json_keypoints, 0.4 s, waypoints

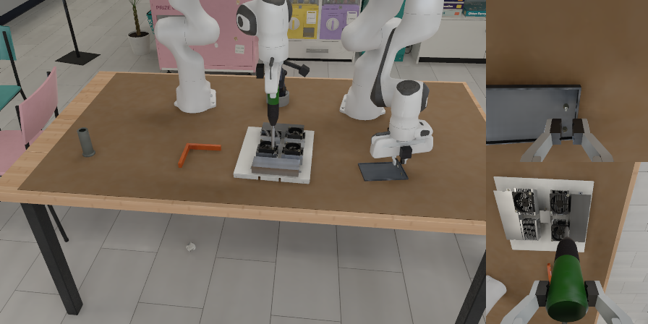R 483 17 303, 0 2 -100, 100 0 0, 37. L 454 449 35, -1 8 -100, -19 98 8, 11. Camera 1746 107 939, -80 -12 -59, -13 99 -3
{"right": {"points": [483.3, 14.6, 422.6, 454.5, 17.1, 302.7, 511.3, 16.9, 302.5]}, "left": {"points": [455.2, 439.1, 154.8, 450.7, 464.0, 36.4, 456.8, 433.4, 33.9]}}

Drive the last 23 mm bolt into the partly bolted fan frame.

{"right": {"points": [483.7, 15.9, 420.6, 473.0, 18.1, 300.6, 493.0, 18.0, 300.5]}, "left": {"points": [453.0, 430.8, 138.5, 447.0, 462.5, 21.9, 452.8, 432.0, 17.5]}}
